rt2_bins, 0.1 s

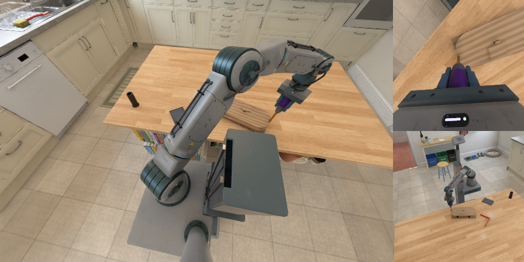R -402 -429 182, -1 0 -100, 79 -62 0, 34. Base. Head -80 58. Camera -64 83 668, 9 -52 -85, -99 -17 0

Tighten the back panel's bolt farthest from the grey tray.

0 128 128 129 128 128 128 198 128 128 128 128 128
